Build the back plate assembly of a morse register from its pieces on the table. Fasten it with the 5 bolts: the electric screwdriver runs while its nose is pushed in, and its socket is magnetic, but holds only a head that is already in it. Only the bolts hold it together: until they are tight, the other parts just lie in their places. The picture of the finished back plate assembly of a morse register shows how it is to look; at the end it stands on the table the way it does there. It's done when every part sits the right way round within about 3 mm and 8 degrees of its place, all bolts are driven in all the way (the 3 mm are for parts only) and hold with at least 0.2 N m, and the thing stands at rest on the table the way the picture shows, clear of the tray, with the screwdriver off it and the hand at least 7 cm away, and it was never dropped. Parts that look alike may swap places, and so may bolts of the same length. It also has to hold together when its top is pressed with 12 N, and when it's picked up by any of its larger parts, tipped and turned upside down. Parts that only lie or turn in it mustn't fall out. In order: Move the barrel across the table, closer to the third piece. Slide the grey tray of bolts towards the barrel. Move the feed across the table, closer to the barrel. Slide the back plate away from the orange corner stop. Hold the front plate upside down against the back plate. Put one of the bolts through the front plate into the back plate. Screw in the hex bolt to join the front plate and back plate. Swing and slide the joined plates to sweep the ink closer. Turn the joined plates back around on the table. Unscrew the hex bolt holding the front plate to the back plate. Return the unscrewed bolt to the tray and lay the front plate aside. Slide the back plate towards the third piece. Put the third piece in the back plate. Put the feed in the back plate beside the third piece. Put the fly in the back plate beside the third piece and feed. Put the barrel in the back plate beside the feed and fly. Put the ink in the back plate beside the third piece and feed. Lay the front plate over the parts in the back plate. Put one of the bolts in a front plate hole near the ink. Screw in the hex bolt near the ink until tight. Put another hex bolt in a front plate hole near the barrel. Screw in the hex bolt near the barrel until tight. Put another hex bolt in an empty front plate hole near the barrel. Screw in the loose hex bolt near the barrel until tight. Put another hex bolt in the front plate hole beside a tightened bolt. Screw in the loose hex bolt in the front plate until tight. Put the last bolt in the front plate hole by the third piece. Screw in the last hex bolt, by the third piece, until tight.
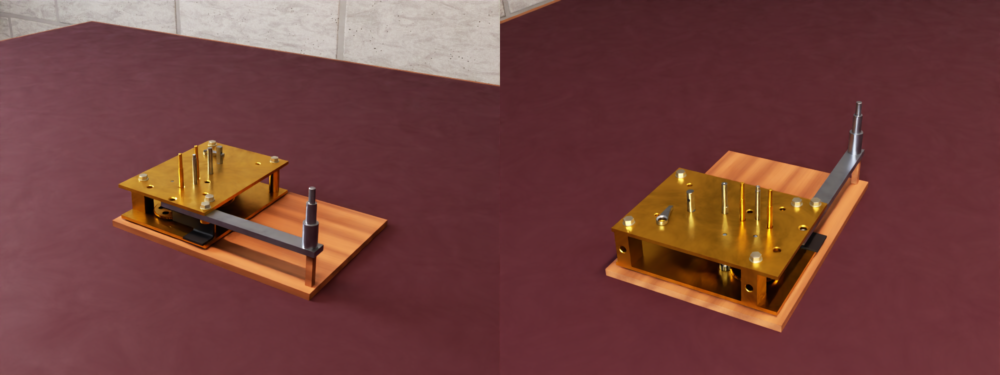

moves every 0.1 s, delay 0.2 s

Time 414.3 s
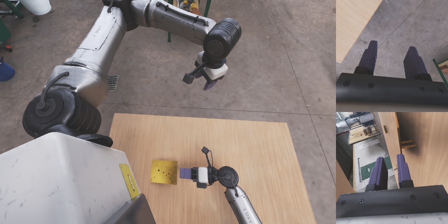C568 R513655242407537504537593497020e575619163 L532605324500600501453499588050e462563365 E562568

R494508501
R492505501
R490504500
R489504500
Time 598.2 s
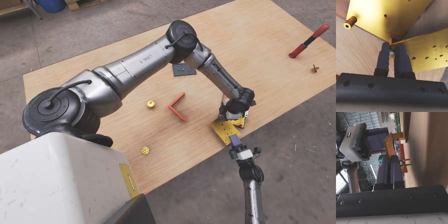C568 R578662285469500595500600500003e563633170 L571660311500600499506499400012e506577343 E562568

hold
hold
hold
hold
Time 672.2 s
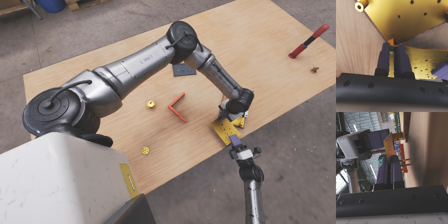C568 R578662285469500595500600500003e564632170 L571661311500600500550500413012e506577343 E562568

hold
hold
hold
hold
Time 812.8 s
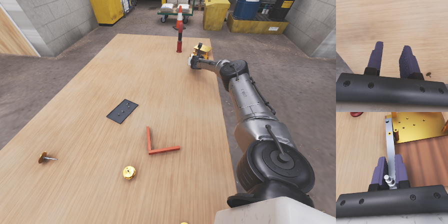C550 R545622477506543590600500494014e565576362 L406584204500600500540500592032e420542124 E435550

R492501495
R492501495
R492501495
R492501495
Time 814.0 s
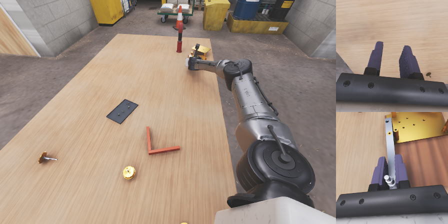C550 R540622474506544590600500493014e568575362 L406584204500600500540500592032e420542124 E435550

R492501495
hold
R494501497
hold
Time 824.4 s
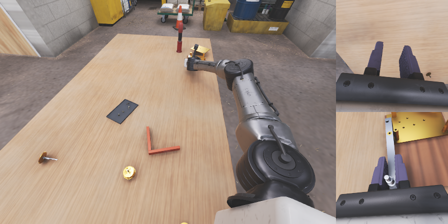C550 R538622472506544590600500494014e568574362 L406584204500600500540500592032e420542124 E435550

hold
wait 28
R496501497
R494501493
R492501489
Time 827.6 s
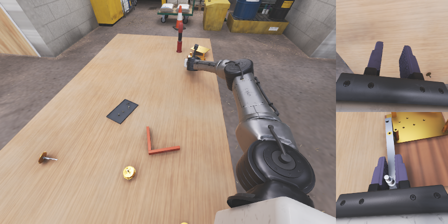C550 R538622472506544590600500494014e568574362 L406584204500600500540500592032e420542124 E435550

R492501488499498501500
R494501489
R494501489
R494501489
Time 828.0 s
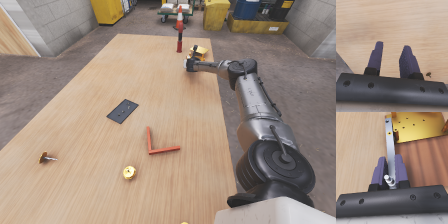C550 R536622469505544590600500495014e571574361 L406584204500600500540500592032e420542124 E435550

R494501489
R495501490
hold
hold
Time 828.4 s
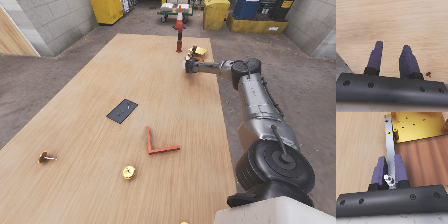C550 R534622465504544590600500495014e575573360 L406584204500600500540500592032e420542124 E435550

hold
hold
hold
hold
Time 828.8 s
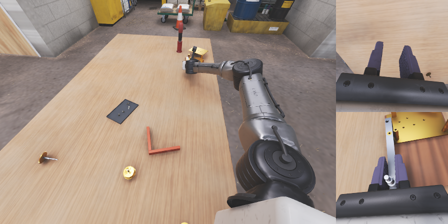C550 R534622465504544590600500496014e575573360 L406584204500600500540500592032e420542124 E435550

R498501498
R497501498 B499500500
R495501498 B497499500
R494501498 B496498500
R492501499 B494498500
R491501500 B493498500
R490501499 B491497500
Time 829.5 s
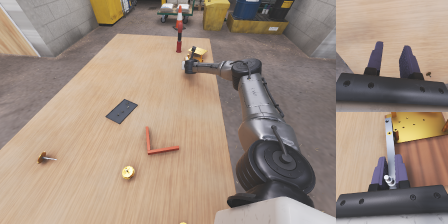C550 R533622465504544590600500496014e574573360 L406584204500600500540500592032e419542124 E435550

R488501499 B490497500
R487501500 B489497500
R486501500e488498503 B488496500
R485501499 B487496500
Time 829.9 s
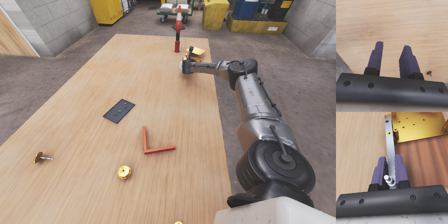C550 R528622465504544590600500495014e571574361 L406584204500600500540500592032e419542124 E435550

R485501500 B487496500
R484501500 B486495500
R483501500 B485495500
R483501500 B484495500
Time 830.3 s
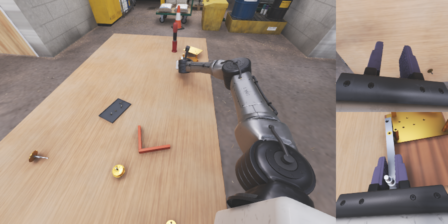C550 R523622466504544590600500495014e565573362 L406584204500600500540500592032e419542124 E435550

R482501500 B484495500
R482501500 B484495500
R483501500 B484495500
R483501500 B484495500
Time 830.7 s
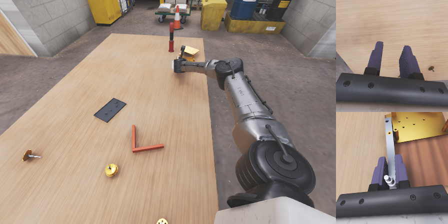C550 R516622467504544590600500495014e559574363 L406584204500600500540500592032e419542124 E435550

R483501500 B484495500
R484501500 B485495500
R484501500 B486495500
R485501500 B486495500
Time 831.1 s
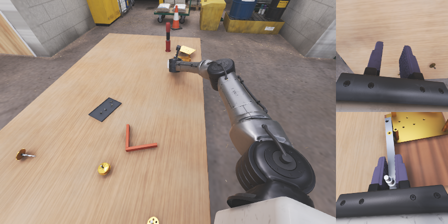C550 R509622468504544590600500495014e551575363 L406584204500600500540500592032e419542124 E435550

R486501500 B486496499
R487501500 B487496500
R489501499 B489496500
R490501500 B490497500
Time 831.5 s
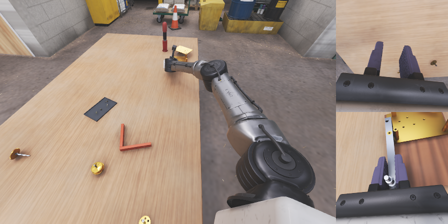C550 R502622469503545589600500496014e545576363 L406584204500600500540500592032e419542124 E435550

R491501500 B491498500
R493501499 B493497500
R494501499 B494497500
R495501500 B495499500
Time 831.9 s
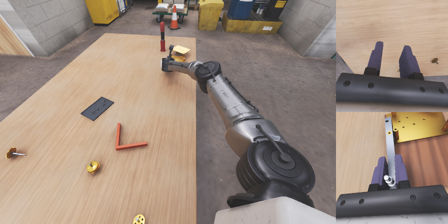C550 R498622469503545589600500496014e540578363 L406584204500600500540500592032e419542124 E435550

B496500500
R498501499
hold
hold
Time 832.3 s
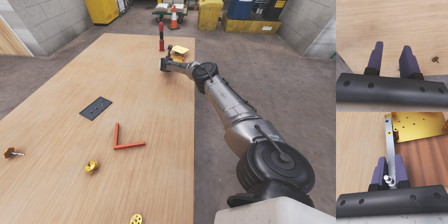C550 R496622470503544590600501496014e537578362 L406584204500600500540500592032e420542124 E435550

hold
hold
hold
hold
hold
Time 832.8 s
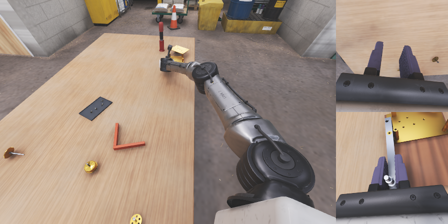C550 R496622469503544590600500496014e537578362 L406584204500600500540500592032e420542124 E435550

hold
hold
hold
R500501499500500500500
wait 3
R499501497
R497501493
R495501488500501500500
R493501485
R492501485500501500500
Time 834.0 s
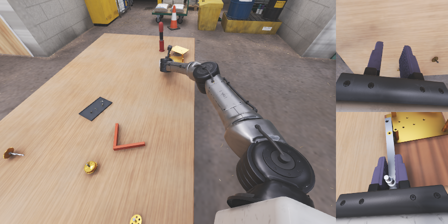C549 R496622468504544590600500496014e538578362 L406584204500600500540500592032e420542123 E435550

R492501485500501500500
R492501485
R492500485
R491500485
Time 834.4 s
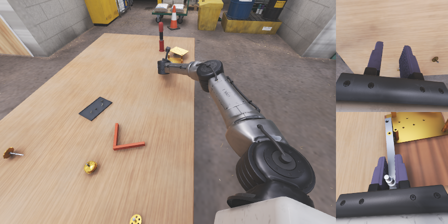C549 R493622463506544590600500494014e541576363 L406584204500600500540500592032e420542123 E435550

R491500484
R492500485500500501500
R493500486
R494500488
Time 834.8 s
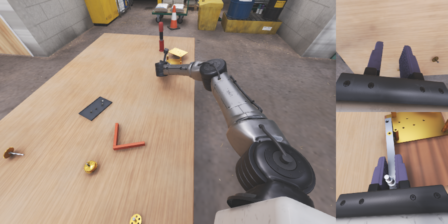C550 R491622457506544590600500494014e544575363 L406584204500600500540500592032e420542123 E435550

hold
R497500496
hold
hold
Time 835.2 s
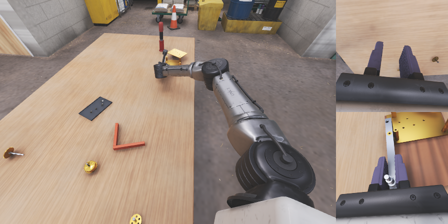C550 R490622454506543590600500494014e546575363 L406584204500600500540500592032e420542123 E435550

hold
hold
hold
hold
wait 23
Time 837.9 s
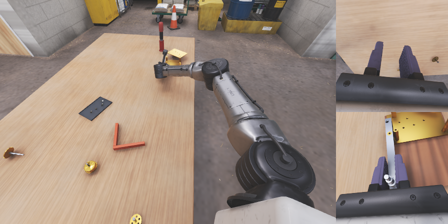C550 R490622454505543590600500494014e546575363 L406584204500600500540500592032e420542123 E435550

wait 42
R498501497
Re497496500 L500497499
R498502497499500500500 L500493499
Re495493500 L499490499
L499489499
Re493491499 L500484499e500486500
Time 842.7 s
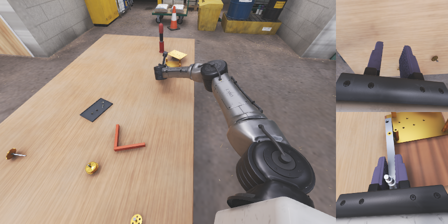C550 R490624454505543590600500494014e545576363 L406585204500600500540500592032e420542123 E435550

Re491489499 L499482499e500482500
Re490488498 L499480499e500479500
Re491490498 L499481499e500480500
Re490490498 L500480499e500479500
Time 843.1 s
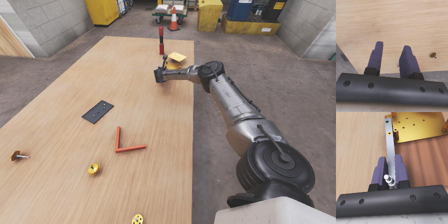C550 R490630454505543590600500494014e543579363 L406584204500600500540500592032e420543124 E435550

Re490490498 L499479499e500479500
Re490491497 L499479500e500480500
Re490492497 L499480500e500481500
R498501498e491493497 L499482500e500482500
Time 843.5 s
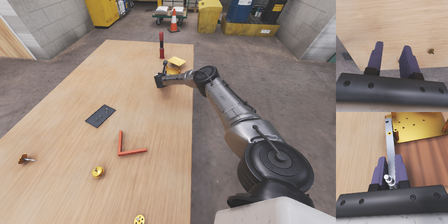C550 R490640454505543590600500494014e539583362 L406584204500600500540500592032e420543123 E435550

Re492494498 L500485499
L500487499
Re495496498 L500489500e500490500
L499492500
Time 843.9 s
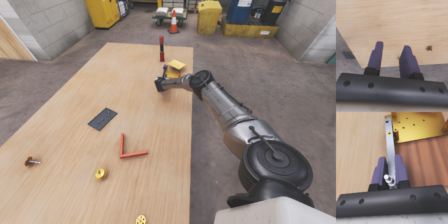C550 R490647454505543590600500494014e536587361 L406584204500600500540500592032e420542124 E435550

hold
hold
hold
hold
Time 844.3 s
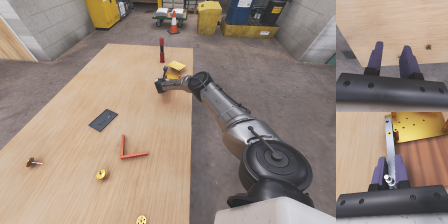C549 R490649454505544590600500494014e535588360 L406584204500600500540500592032e420542124 E435550

hold
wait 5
R497501496
R495500492
R493500488
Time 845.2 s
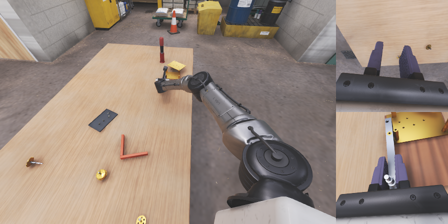C550 R490649454506544590600500494014e535588360 L406583204500600500540500592032e420542124 E435550

R493500486
R494500488
R494500489
R493500489
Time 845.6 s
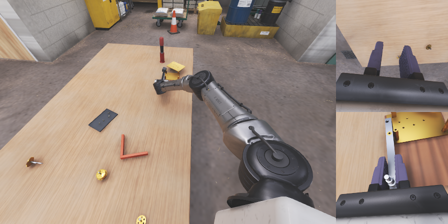C550 R488648450506544590600500494014e536587361 L406583204500600500540500592032e420542124 E435550

R492500487
R492500486
R491500484
R490501482
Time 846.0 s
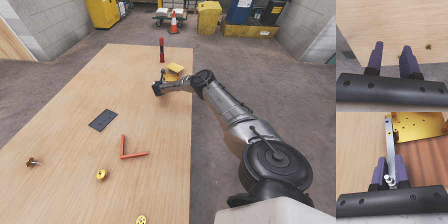C550 R486648446506544590600500493014e537586361 L406583204500600500540500592032e420542124 E435550

R489501482
R489501482
R489500480
R489500479e499494501
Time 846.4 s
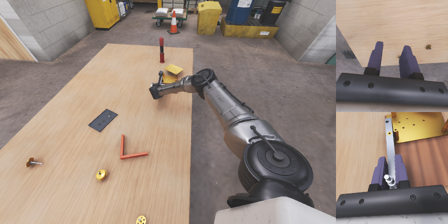C549 R483649440506543590600500493014e538585361 L406583204500600500540500592032e420542123 E435550

R490501480
R490501482
R490501481
R489501480
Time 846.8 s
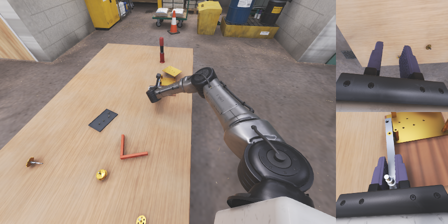C549 R479649433506543590600500493014e538584361 L406583204500600500540500592032e420542123 E435550

R489501479
R489502480
R490502480
R490502480
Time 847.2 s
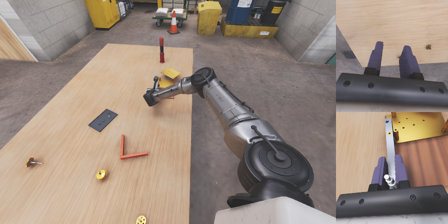C549 R476649426506543590600500493014e537584361 L406583204500600500540500592032e420542123 E435550

R489502479
R489502479
R488502478
R488502478
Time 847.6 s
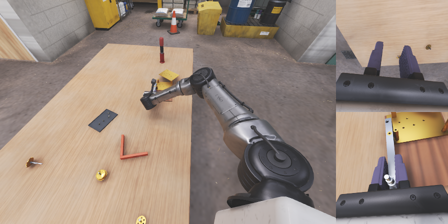C549 R473649419506543590600500493014e536584361 L406583204500600500540500592032e420542123 E435550

R488502478
R489502479
R490502478
R490502478
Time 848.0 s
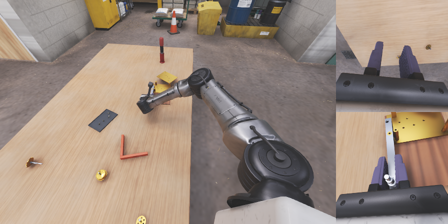C549 R469649412506543590600500493014e534584361 L406583204500600500540500592032e420542123 E435550

R489502479e491498498
R488501479
R488501478
R489501479
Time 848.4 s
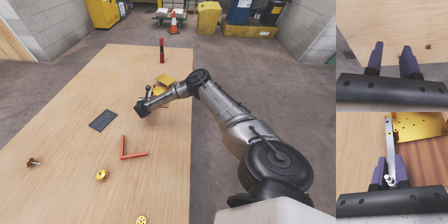C549 R466649405506543590600500493014e532585360 L406584204500600500540500592032e420542123 E435550

R489501480
R489501479
R489501479
R489501479
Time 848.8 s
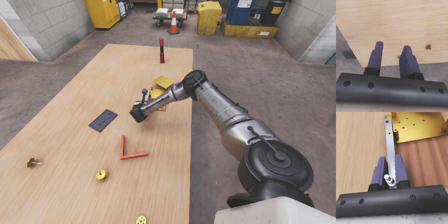C549 R462649398506543590600500493014e528586359 L406584204500600500540500592032e420542123 E435550

R490501480
R490500479
R489500479
R489500480
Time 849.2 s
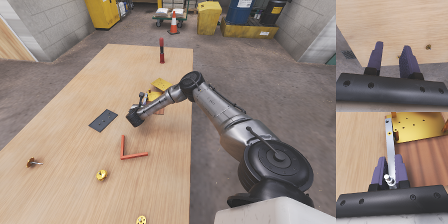C549 R459649391506543590600500493014e525586358 L406584204500600500540500592032e420542123 E435550

R490500481
R492500485
R495500490
hold
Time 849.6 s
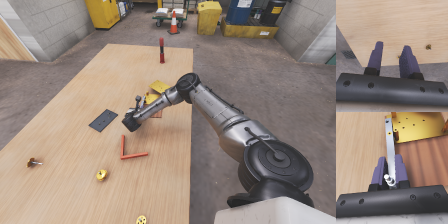C550 R456649384506543590600500493014e522588357 L406584204500600500540500592032e420542123 E435550

R498500497
hold
hold
hold
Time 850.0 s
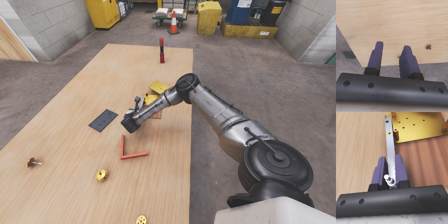C550 R455649383506543590600500494014e521588357 L406584204500600500540500592032e420542124 E435550

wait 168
R499500498
R501501501e500496501
R503501503
R505501506
R507501508499500500500
R509501510
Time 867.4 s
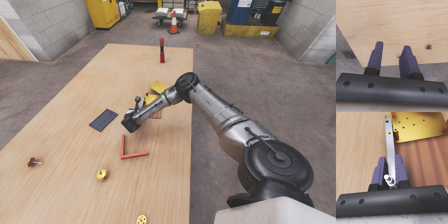C550 R455649383506544590600500494014e521587357 L406584204500600500540500592032e420542124 E435550

R510500512
R510500511500502500500
R509500509500503500500
R506501506500505500500
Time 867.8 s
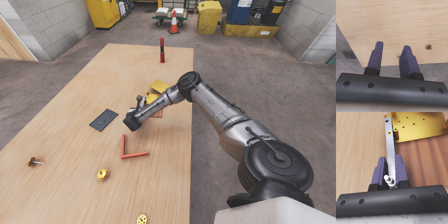C550 R457649385505544589600500495014e523586358 L406584204500600500540500592032e420542124 E435550

R503501505500506500500
R500501504500508500500
R498501502500510500500
R497501498500509500500
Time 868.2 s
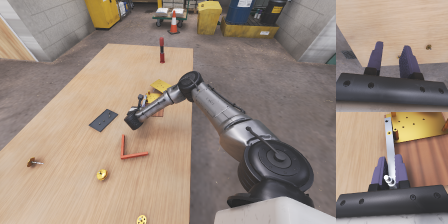C550 R458649387507544589600500492014e524586358 L406584204500600500540500592032e420542124 E435550

R497501493500507500500
R498501489500506500500
R498501486500506500500
R496501485500506500500
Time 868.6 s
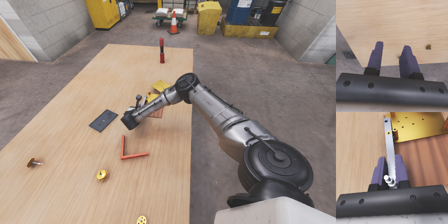C549 R457649387513544589599500485014e520588356 L406584204500600500540500592032e420542123 E435550

R494501484500506500500
R493501482500505500500
R493501481499505500500
R493501481499505500500
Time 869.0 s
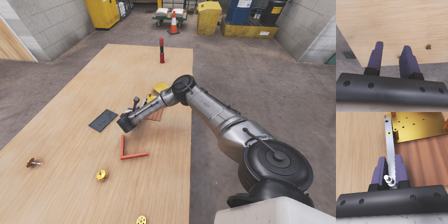C549 R455649382519544588598500479014e516589355 L406584204500600500540500592032e420542123 E435550

R494501483499504500500
hold
R499501494
hold
